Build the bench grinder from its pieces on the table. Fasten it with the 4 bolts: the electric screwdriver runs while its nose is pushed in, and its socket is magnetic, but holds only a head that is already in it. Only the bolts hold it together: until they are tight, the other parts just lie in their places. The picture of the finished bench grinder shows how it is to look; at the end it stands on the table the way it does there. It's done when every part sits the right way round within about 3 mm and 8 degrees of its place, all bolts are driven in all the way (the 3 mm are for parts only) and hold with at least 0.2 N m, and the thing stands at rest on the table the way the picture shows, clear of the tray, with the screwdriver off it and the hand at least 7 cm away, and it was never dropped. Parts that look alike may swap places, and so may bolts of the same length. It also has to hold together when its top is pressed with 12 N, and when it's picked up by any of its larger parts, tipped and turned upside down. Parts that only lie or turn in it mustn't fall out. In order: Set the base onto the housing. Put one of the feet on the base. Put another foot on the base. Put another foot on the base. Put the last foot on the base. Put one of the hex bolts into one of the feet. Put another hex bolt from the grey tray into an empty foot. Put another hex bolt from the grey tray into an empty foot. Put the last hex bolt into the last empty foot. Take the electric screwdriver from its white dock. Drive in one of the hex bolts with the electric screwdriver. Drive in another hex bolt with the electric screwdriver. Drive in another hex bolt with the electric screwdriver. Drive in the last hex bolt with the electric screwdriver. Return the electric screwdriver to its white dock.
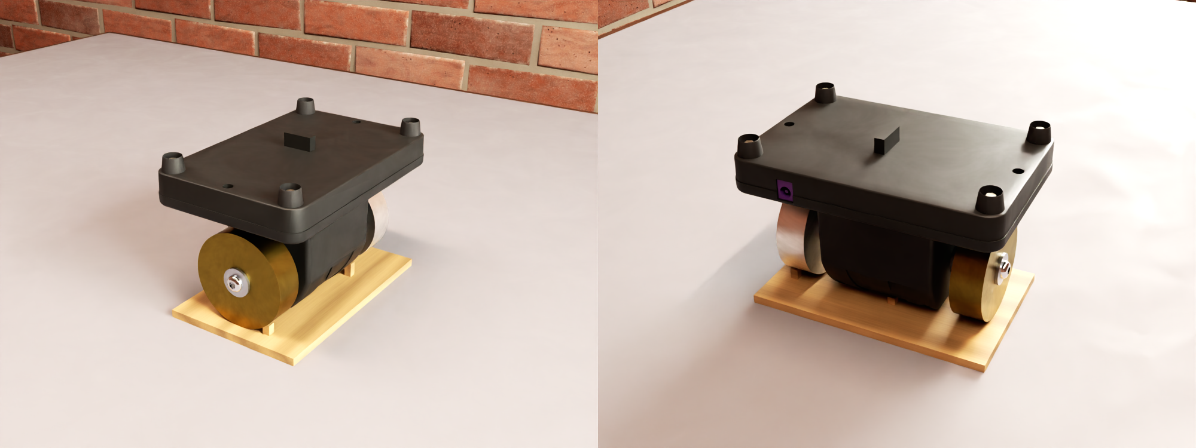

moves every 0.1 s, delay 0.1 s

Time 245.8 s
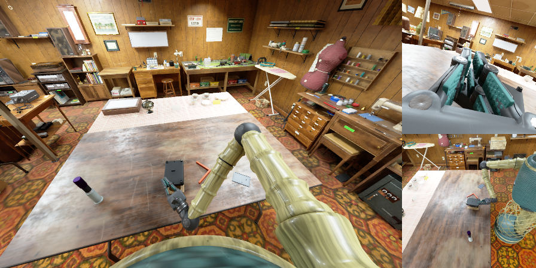C539 R449669351435480574576495565006e552596365

hold
hold
hold
hold
hold
hold
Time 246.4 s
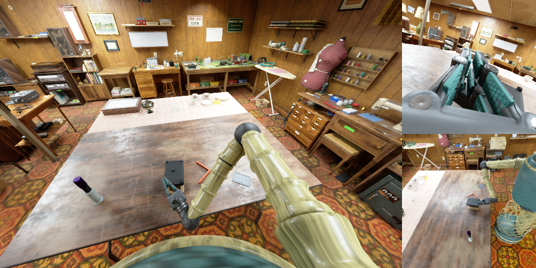C539 R449669351435480574576495565006e551596365

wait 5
R500501500
R501501500
R501502500
R501503500
R500503499
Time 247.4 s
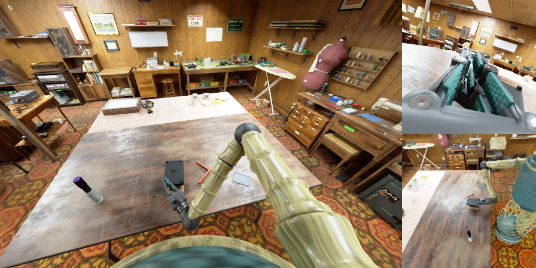C539 R450669351435479574576495565006e552597365

R500500500
hold
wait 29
R500501500
hold
R500502500
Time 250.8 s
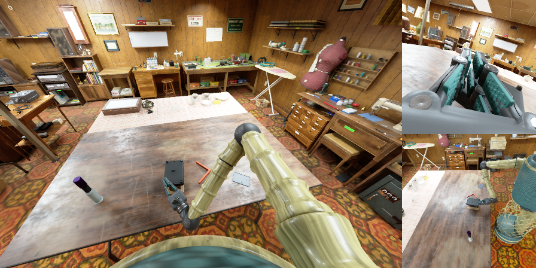C539 R450669351435479574576495565006e552597365

hold
R500501500
hold
R499501499
hold
R500501501
hold
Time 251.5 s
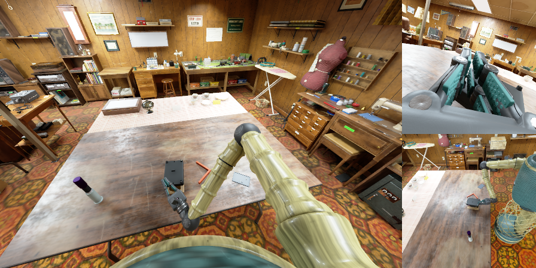C539 R450669351436479574576495565006e551597365

hold
R501501501
R502501500
R502501499
R500501498
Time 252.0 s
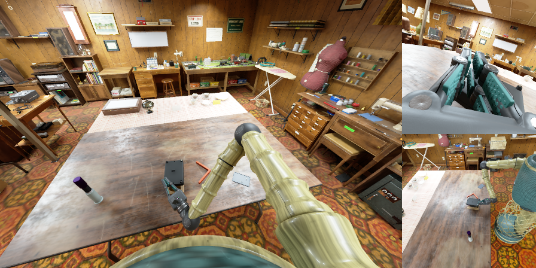C539 R450669351435479574576495565006e552597365

hold
R499501497
R498501497
R498501499
R498501500
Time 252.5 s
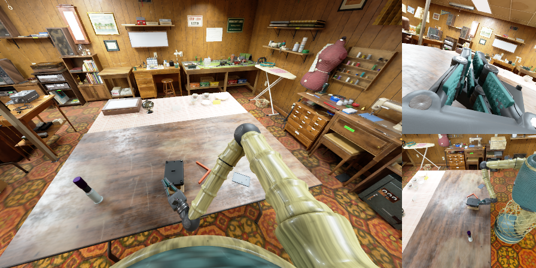C539 R450670350436479574576495565006e551597365

R498501501
hold
R499500502
R500501503
R500501503
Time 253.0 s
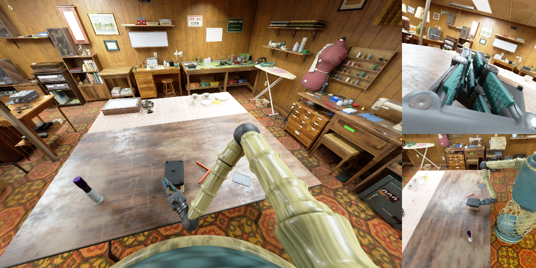C539 R449670351435479574576495565006e551597365

R501501503
R501501502
R502501501
R502500500
R502501499
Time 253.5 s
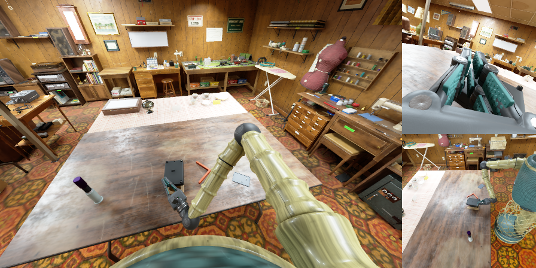C539 R450670352435479573576495565006e552597365

R502501498
hold
R501501498
R500501497
R500501496
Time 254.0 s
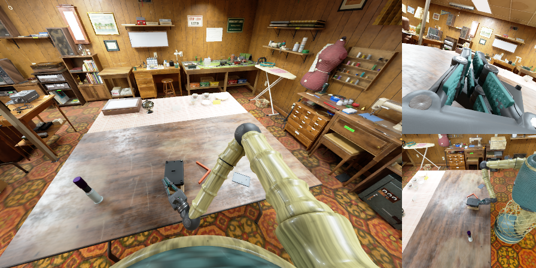C539 R450670351436479574576495565006e552597365

R500501496
R499501497
R498501498
hold
R498500500
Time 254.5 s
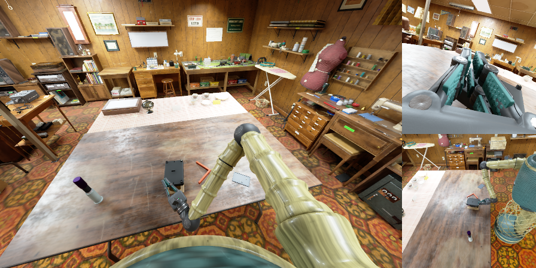C539 R450670350436479574576495565006e551597365

R498500500
R498501500
R498501501
hold
R500500502
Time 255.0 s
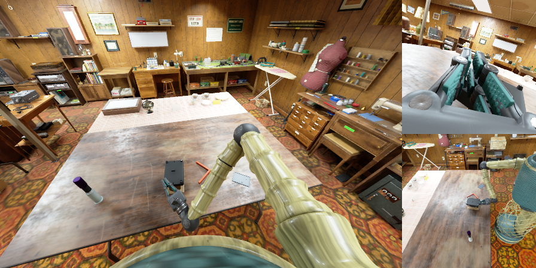C539 R449670350436479574576495565006e550597365

R500501503
R499501503
R500500502
R500501502
R501501501
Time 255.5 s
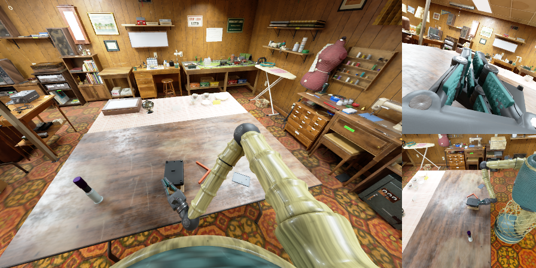C539 R449670351435480574576495565006e551597365

R502501500
hold
R502501499
R502501497
R500501497
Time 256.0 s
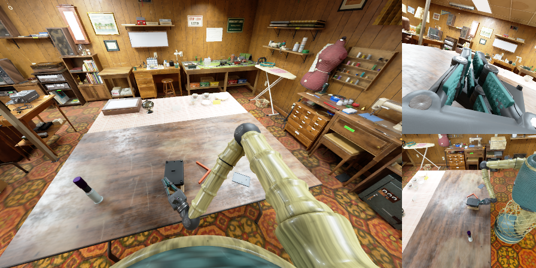C539 R450670351436479574576495565006e551597365

hold
R499500498
R499501498500502500500
R499501499
R499500500499499500500
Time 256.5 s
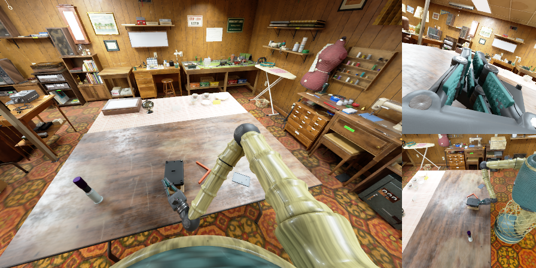C539 R450670351436479574577495564006e551598365

R499500500499497500500
R500501500
hold
R500502499
hold
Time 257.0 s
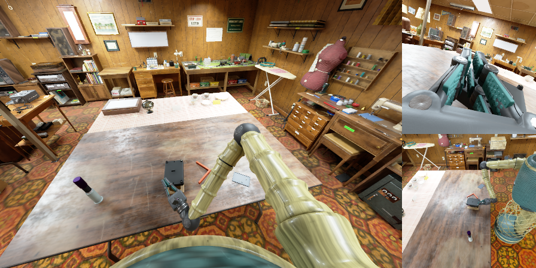C539 R450670351435479573575495566006e551597365

R500501500
R500501501
R501501501500501499500
R501501501500503499500
R500501501
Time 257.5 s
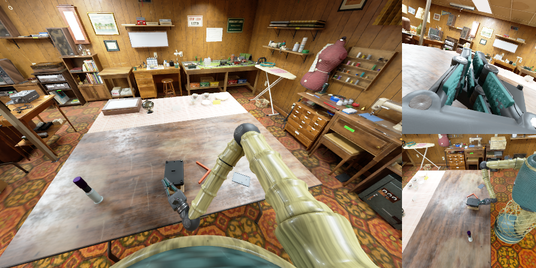C539 R450670351436479574576495565006e551598365

R500501501500500500500
R500500500500497500500
hold
R499501500499500500500
R499501500499503500500
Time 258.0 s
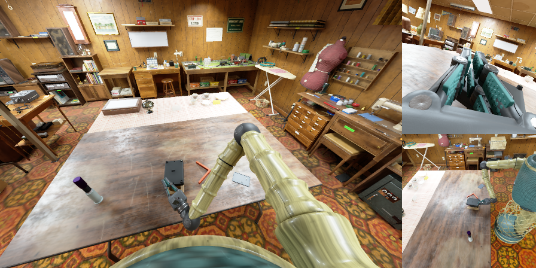C539 R450670351435479573575495566006e551597365

R499501499500503500500
hold
R499500499500497500500
hold
R500501500
